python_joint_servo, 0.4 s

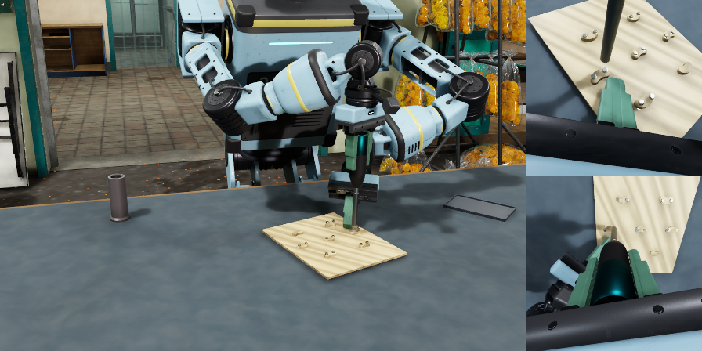R joints 92 0 -53 76 54 -116 30, 535 7 174, 0 0 -100, 50 -86 0, 35. L joints 94 27 -110 112 -1 -58 -89, 500 9 22, 71 -40 -58, -50 -87 0, 0. Torso joints 411. Base. Camera 1534 -445 513, -92 23 -32, 24 97 0
right.servo_j([1.609, -0.006, -0.932, 1.327, 0.951, -2.022, 0.522])
right.gripper.move(0.035)
left.servo_j([1.633, 0.479, -1.919, 1.950, -0.016, -1.010, -1.553])
left.gripper.move(0.000)
torso.move(0.411)
base.move(0.000, 0.000, 0.000)

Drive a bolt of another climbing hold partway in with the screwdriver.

right.servo_j([1.604, -0.005, -0.934, 1.332, 0.949, -2.021, 0.524])
right.gripper.move(0.025)
left.servo_j([1.631, 0.476, -1.923, 1.940, -0.006, -1.005, -1.555])
